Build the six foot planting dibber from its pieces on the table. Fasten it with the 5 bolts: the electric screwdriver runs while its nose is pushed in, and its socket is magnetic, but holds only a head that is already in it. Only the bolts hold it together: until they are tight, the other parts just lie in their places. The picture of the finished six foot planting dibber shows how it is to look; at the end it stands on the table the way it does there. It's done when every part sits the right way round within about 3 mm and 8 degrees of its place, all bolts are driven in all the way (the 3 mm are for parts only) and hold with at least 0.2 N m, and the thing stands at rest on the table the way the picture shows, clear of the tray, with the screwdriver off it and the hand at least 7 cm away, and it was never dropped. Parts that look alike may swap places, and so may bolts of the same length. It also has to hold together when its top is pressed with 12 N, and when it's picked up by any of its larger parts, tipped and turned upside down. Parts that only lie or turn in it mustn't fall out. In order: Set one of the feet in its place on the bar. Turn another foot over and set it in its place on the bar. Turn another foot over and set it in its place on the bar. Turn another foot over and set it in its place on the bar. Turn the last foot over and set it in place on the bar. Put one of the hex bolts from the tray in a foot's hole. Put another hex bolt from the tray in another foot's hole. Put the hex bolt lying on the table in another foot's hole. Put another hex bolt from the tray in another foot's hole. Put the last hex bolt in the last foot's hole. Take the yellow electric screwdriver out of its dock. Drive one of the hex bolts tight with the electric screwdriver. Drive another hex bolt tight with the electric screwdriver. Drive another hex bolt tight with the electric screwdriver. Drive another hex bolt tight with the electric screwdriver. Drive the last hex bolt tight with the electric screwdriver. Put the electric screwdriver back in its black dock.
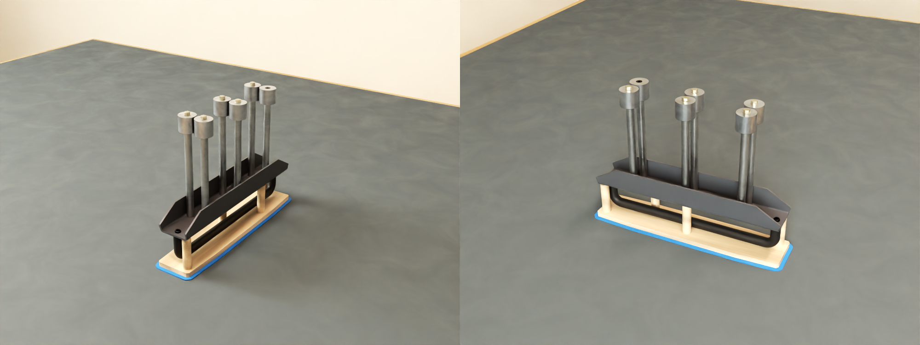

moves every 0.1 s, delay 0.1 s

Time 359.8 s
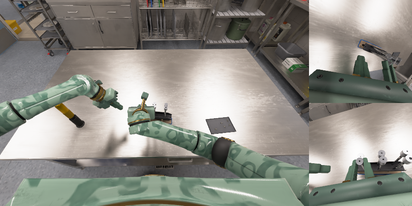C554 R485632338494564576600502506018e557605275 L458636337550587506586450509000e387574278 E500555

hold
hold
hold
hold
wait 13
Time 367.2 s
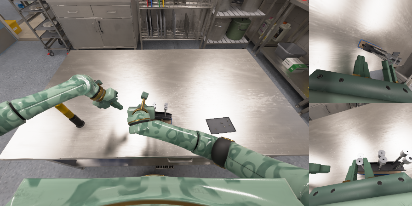C554 R485632338495565576600501506018e557605275 L458636337550587506586450509000e387574278 E500555

R501504502493500500500
R501503501492500499500
R501501501492500499500
R501500501492500499500
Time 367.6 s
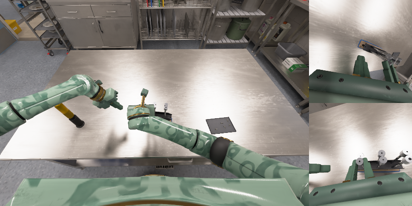C554 R485632338495573568600501506018e555604275 L458636336550587506586450509000e387574278 E500555

R501498501491500500500e496496505
R501497500492500499500
R500497499492500499500
R500498499493500499500
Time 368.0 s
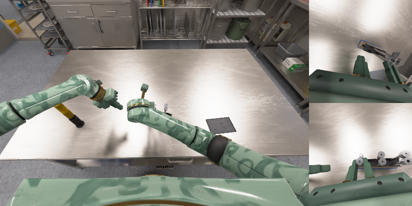C554 R485631338496580560600501506018e552603276 L458636336550587506586450509000e387574277 E500555

R500500499495500500500
R501503499497500500500
R500506499
R500508500
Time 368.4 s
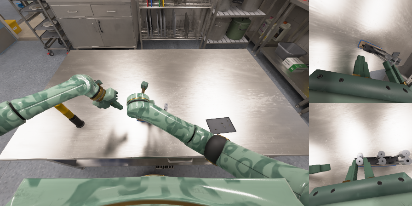C554 R485632338496583556600501506018e551603276 L458636337550587506586450509000e387574278 E500555

R501511501
R501512502
R501512502
hold
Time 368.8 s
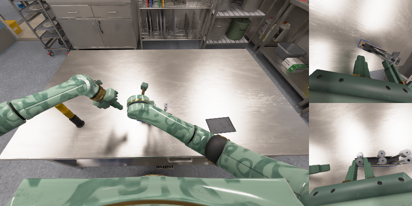C554 R485633338496582557600501506019e551603277 L458636337550587506586450509000e387574278 E500555

hold
hold
hold
hold
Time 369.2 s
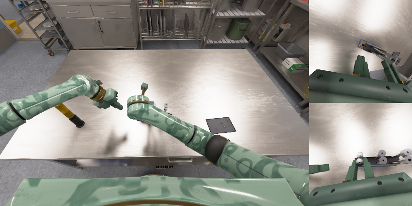C554 R485633338496582557600501506018e551603277 L458636337550587506586450509000e387574278 E500555

hold
hold
hold
hold
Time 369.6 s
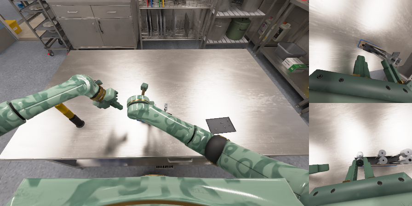C554 R485633338496582556600501506018e551603277 L458636337550587506586450509000e387574278 E500555

hold
hold
hold
hold
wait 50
